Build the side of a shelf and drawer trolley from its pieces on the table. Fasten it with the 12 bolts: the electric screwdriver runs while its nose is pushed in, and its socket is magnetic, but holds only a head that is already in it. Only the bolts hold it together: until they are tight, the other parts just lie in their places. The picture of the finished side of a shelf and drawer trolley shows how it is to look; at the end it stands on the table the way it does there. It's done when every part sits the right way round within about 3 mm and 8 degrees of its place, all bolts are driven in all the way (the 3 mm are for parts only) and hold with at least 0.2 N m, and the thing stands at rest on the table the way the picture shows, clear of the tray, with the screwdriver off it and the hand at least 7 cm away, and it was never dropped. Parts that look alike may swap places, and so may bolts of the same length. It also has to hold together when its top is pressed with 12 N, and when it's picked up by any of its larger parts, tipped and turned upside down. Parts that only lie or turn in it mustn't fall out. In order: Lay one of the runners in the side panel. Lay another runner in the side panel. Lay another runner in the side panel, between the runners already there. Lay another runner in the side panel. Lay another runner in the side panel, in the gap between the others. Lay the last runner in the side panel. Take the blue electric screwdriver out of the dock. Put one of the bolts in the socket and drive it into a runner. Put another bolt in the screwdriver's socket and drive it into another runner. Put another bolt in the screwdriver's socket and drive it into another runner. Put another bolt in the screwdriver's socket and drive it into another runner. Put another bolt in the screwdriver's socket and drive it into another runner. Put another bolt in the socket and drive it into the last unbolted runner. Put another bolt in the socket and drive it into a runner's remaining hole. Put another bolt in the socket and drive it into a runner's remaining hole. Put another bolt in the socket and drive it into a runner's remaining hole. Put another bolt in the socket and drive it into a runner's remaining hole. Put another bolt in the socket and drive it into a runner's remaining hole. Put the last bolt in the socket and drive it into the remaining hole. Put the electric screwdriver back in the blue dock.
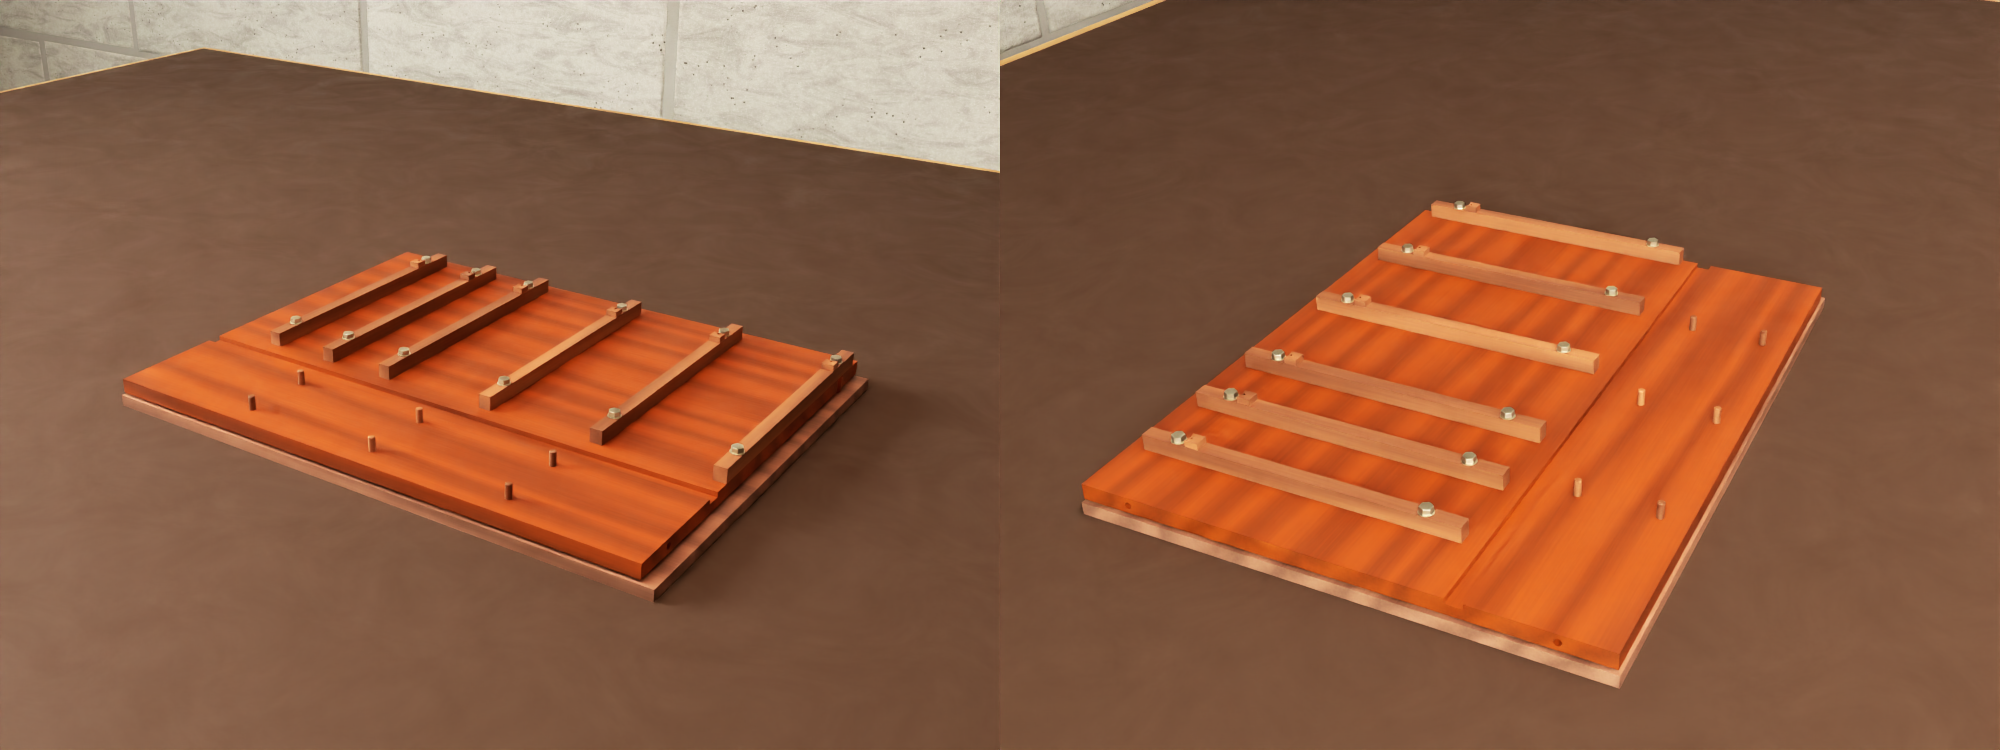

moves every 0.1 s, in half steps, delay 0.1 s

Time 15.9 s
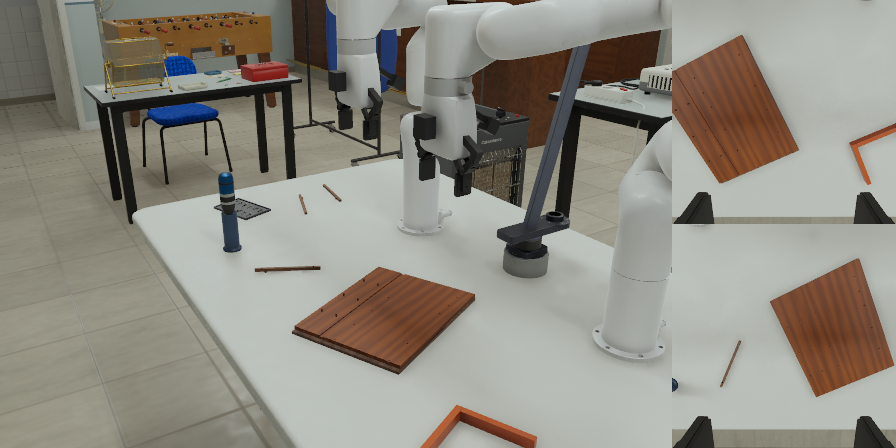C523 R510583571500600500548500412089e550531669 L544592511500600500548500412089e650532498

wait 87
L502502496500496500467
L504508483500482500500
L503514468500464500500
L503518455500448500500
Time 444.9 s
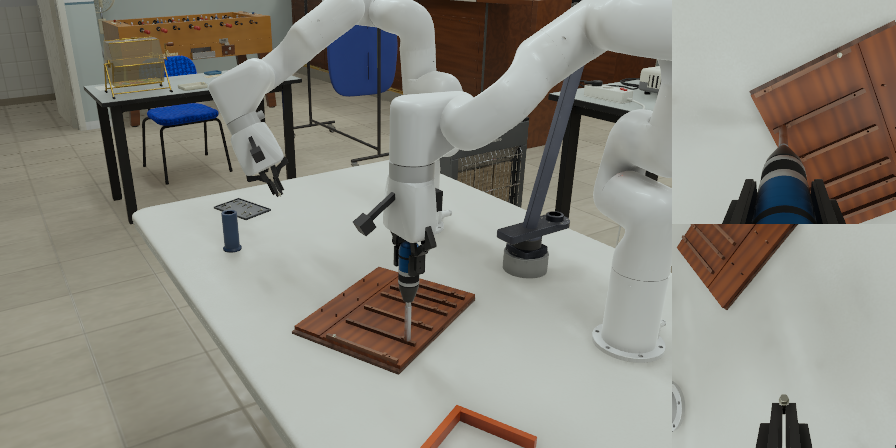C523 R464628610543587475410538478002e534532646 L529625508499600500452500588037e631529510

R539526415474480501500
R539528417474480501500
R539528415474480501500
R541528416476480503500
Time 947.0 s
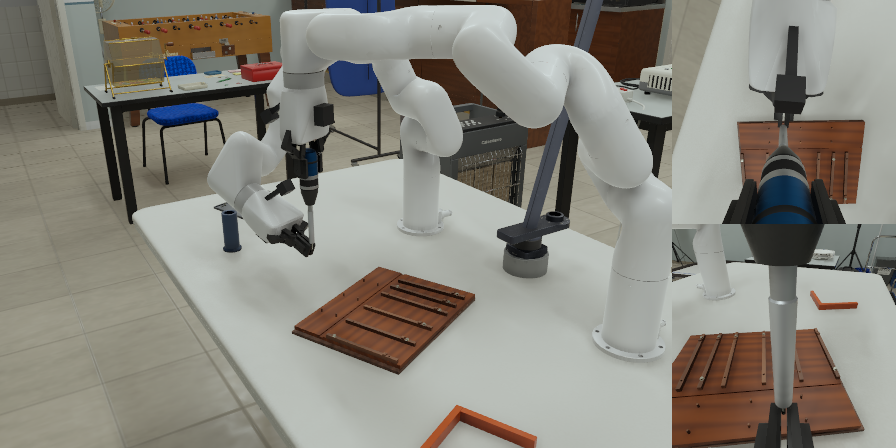C523 R482638554569538439434500425010e512546629 L485594553500600501560499580037e583548515

hold
hold
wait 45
R495496507
R477486523
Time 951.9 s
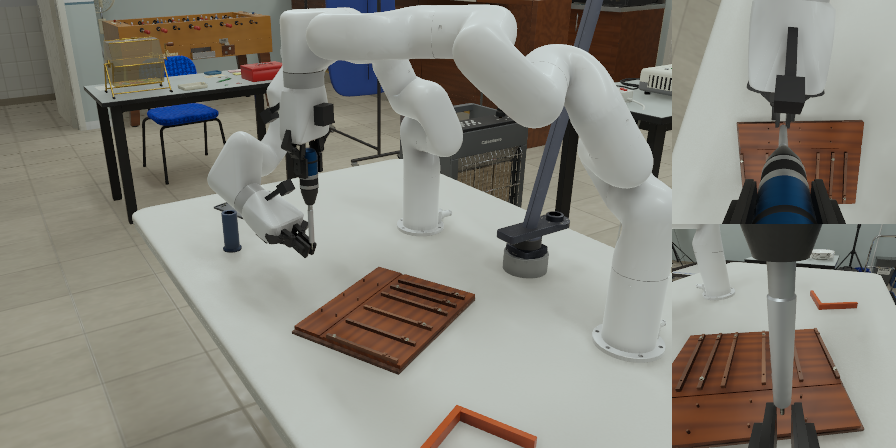C523 R482638554569538439434500425010e512546629 L485595552500600501560499580037e583548515

R461476540506502498500
R457472557520510490500
R465472563535518482500 L503498500500494500500
R471476563545524479500 L507500502500480500500
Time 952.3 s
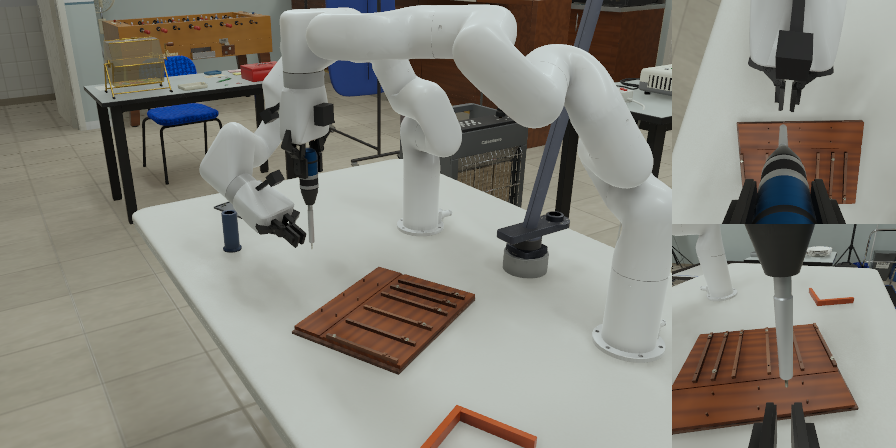C523 R475633564568541439430510429010e512544633 L485595552500600501560499580037e583548515

R479480558548528476500 L511502501500464500500
R482480558550530475500 L516504500500446500500
R479480561548532476500 L520506498500434500500
R481482560547534477500 L521506500500430500500
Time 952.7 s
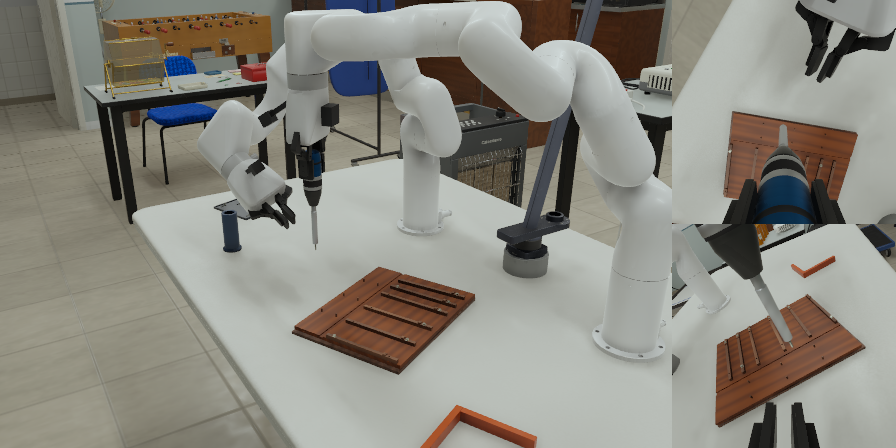C523 R470629575564549441423541451010e516541636 L487596552500600501538499593037e586546515

R479484558547536477500 L524506500500428500500
R479482558547536477500 L527506500500430500500
R481482560547538477500 L537508499500434500500
R479480561545542479500 L554512501500442500500
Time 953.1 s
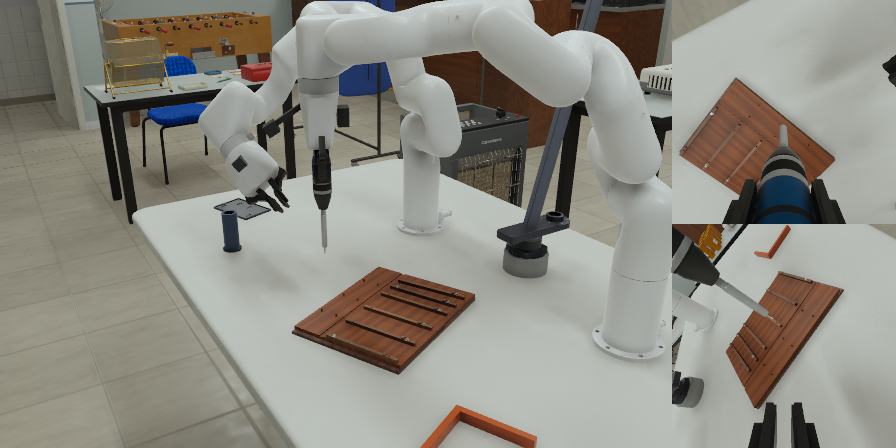C523 R466626588558559443424565490010e521537640 L492597552500600501487499599037e592541515

R479484558542542479500 L568518501500456500500
R478484557541542480500 L581524504500474500500
R478486560541544480500 L587530498500486500500
R479486561539546481500 L589530499
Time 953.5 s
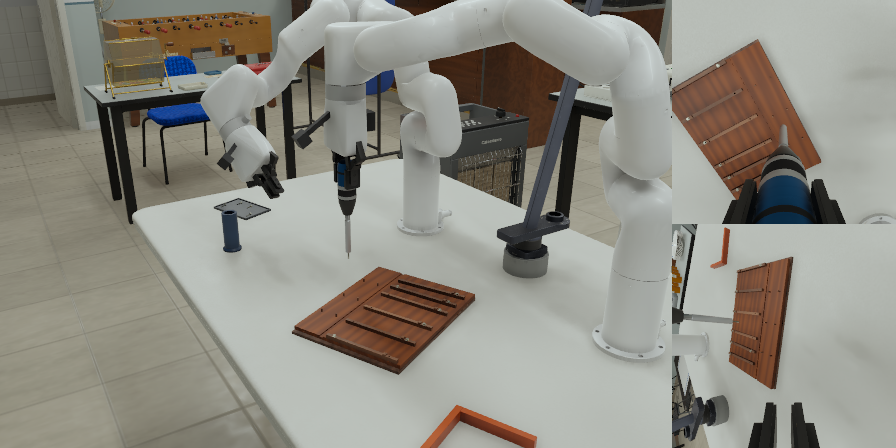C523 R461622602550569447442572539010e527534645 L508603553499600501454499589037e610533513

R480488563539548481500 L584534498
R479492561538550483500 L565548498
R477494558535550482500 L543556497
R479498558534552484500 L520546498500500497500
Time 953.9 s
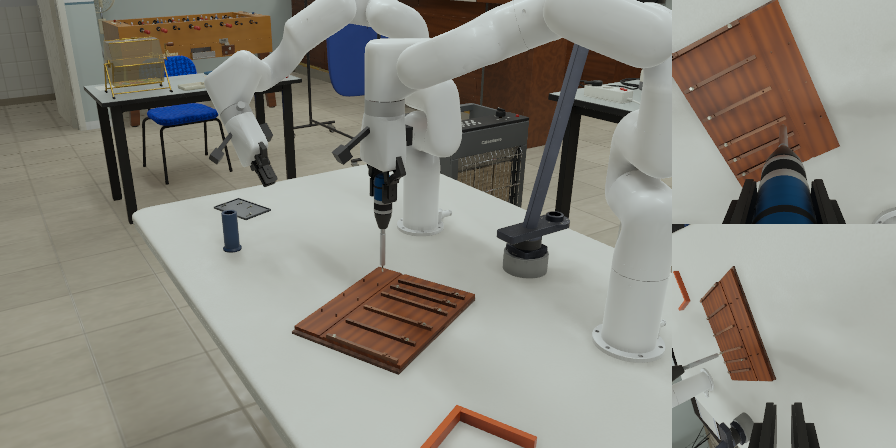C523 R457619614542576450469564571010e530533647 L522610552499600501452499588037e621530513

R479498558534552484500 L506526500
R479502558532554485500 L500512500
R481506557531556486500
R481506560529556488500
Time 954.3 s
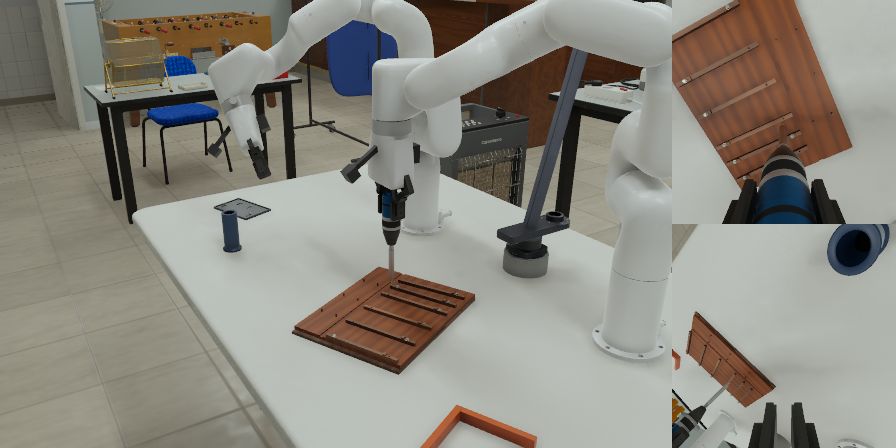C523 R453620626534583455508545589010e532532649 L525618552500600501452499588037e622530513

R484508557526556487500
R481510557526558487500
R476512561525560489500
R480518555520558490500
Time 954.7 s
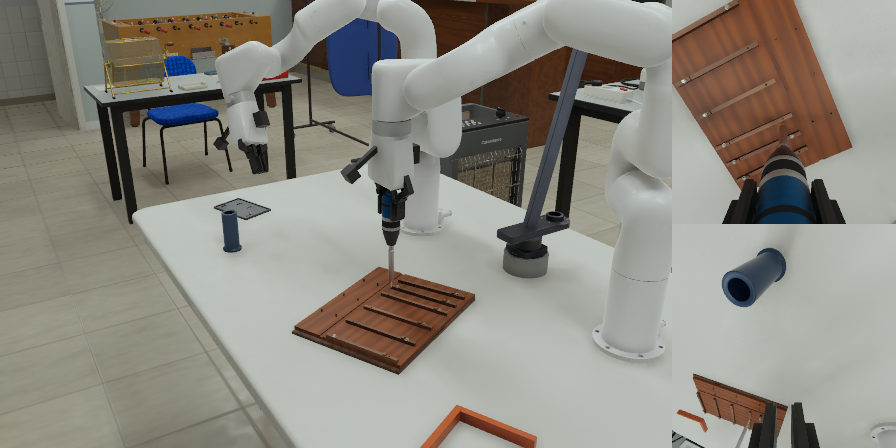C523 R449621639523589460549525583010e535531651 L525618552500600501452499588037e621530513

R480522563520560490500
R481522560519560491500
R482522558517560493500
R483522560516562494500
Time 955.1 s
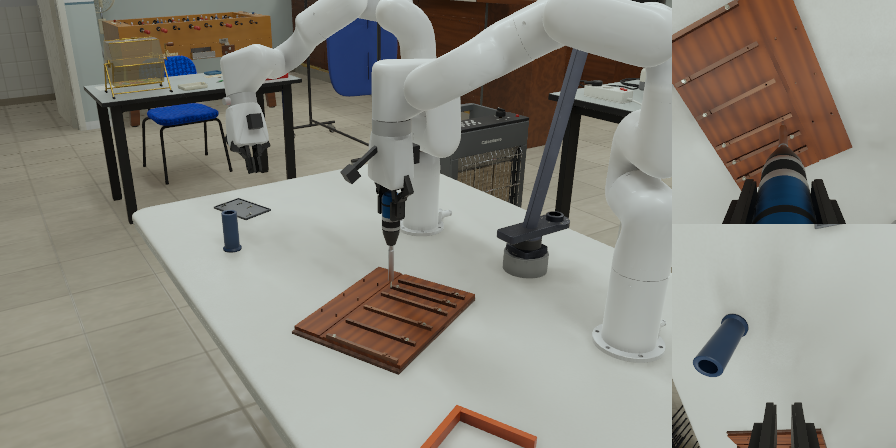C523 R444626654513593466585507552010e534532653 L525618552500600501452499588037e622530513

R482520556514560495500
R482526558513562497500
R479528561511562498500e488504492
R479528558509562498500
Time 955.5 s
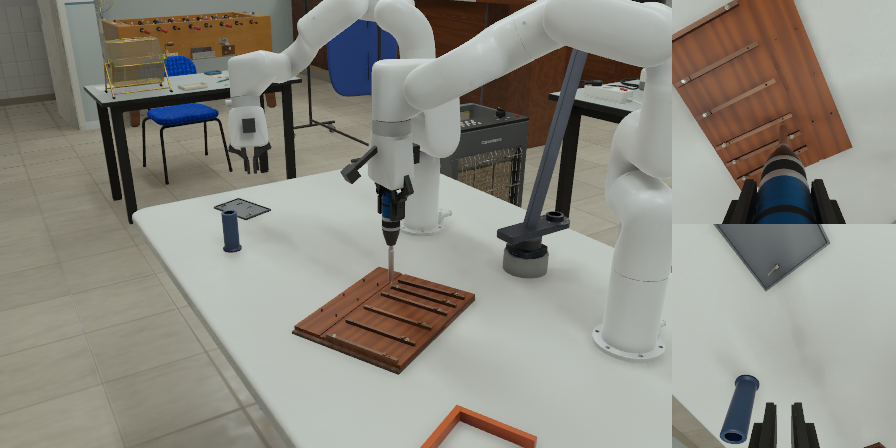C523 R440631667502596472600500509010e533532652 L525618552500600501452499588037e622530513

R481526557507562499500
R482526558506562500500
R482528556504562499500
R481528557503564500500
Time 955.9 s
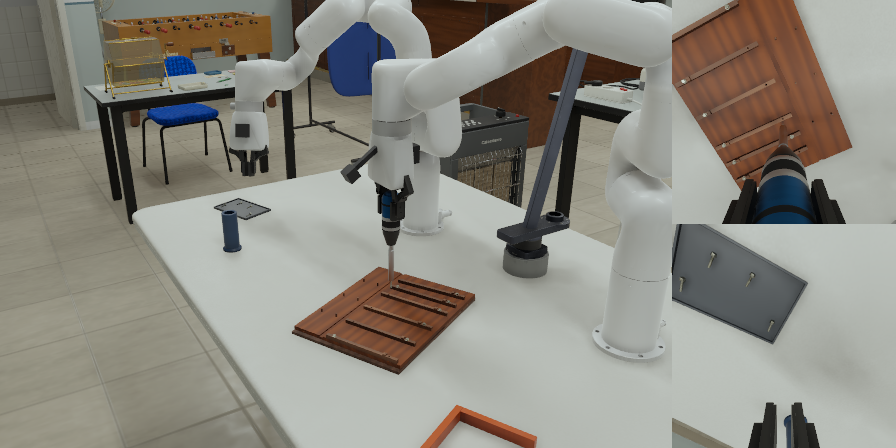C523 R437636677493597477595499469010e530533651 L525618552500600501452499588037e622530513

R480530555503560503500
R480548553500552503500
R483570539500538503500
R487588530500522503500
